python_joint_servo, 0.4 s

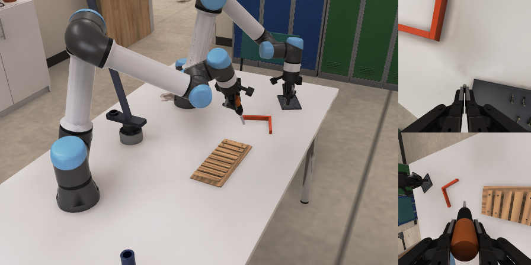R joints 35 14 104 139 65 41, 435 126 221, 3 53 -84, -1 -84 -54, 33. L joints -34 14 121 130 81 2, 533 539 55, 1 -17 -99, -59 79 -14, 2. Camera 1015 -1300 1013, -40 76 -52, 89 45 -2
right.servo_j([0.606, 0.246, 1.820, 2.429, 1.135, 0.713])
right.gripper.move(0.033)
left.servo_j([-0.602, 0.237, 2.114, 2.264, 1.422, 0.029])
left.gripper.move(0.002)

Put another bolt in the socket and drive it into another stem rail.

right.servo_j([0.604, 0.245, 1.823, 2.434, 1.132, 0.713])
right.gripper.move(0.015)
left.servo_j([-0.570, 0.172, 2.226, 2.179, 1.209, 0.344])
left.gripper.move(0.000)
